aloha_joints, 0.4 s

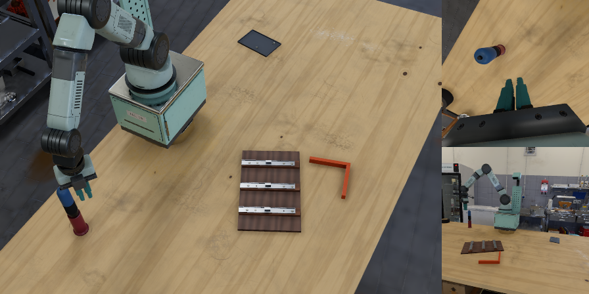R joints 81 29 3 108 -3 43 -40, 89 -475 244, -1 1 -100, 60 80 1, 10. Camera 917 -1001 1465, -37 53 -77, 86 51 -6
[1.414, 0.509, 0.055, 1.893, -0.044, 0.757, -0.691, 0.11]

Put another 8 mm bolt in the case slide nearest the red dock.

[1.237, 0.550, 0.122, 1.889, -0.100, 0.735, -0.685, 0.11]
